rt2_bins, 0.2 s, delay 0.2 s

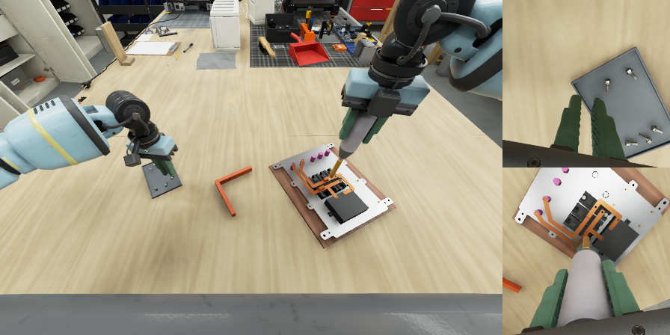R 493 -218 253, 0 0 -100, -25 -97 0, 36. L 539 252 64, -8 -10 -99, 21 97 -11, 13. Base. Head 0 52. Camera 197 0 521, 61 0 -79, 0 -100 0

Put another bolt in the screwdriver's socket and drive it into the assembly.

0 128 125 112 128 128 128 210 128 129 118 129 127 126 225 128 128 128 128 128
